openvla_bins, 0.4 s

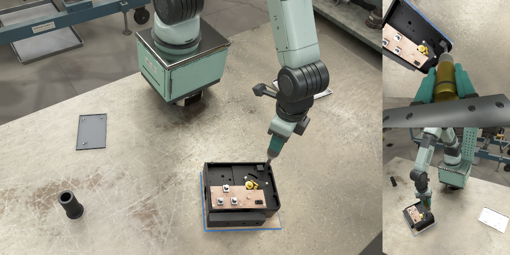R 228 35 745, 4 57 82, 57 -69 45, 33. Camera 829, 8 -60 -80

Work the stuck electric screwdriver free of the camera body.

134 127 129 125 122 134 2
